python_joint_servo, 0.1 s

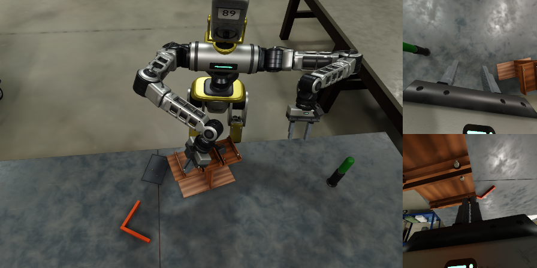R joints 108 15 -111 82 -92 93 -51, 525 -128 983, 20 -41 -89, 91 41 2, 6. L joints 134 74 -115 127 -90 81 52, 408 291 1063, 42 0 -91, 0 -100 0, 50. Torso joints 394. Base. Camera 1067 -77 1880, -62 0 -78, -4 100 3
right.servo_j([1.878, 0.259, -1.945, 1.424, -1.609, 1.621, -0.882])
right.gripper.move(0.006)
left.servo_j([2.335, 1.289, -2.008, 2.216, -1.573, 1.420, 0.906])
left.gripper.move(0.050)
torso.move(0.394)
base.move(0.000, 0.000, 0.000)

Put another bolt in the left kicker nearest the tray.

right.servo_j([1.875, 0.264, -1.947, 1.435, -1.612, 1.617, -0.874])
right.gripper.move(0.000)
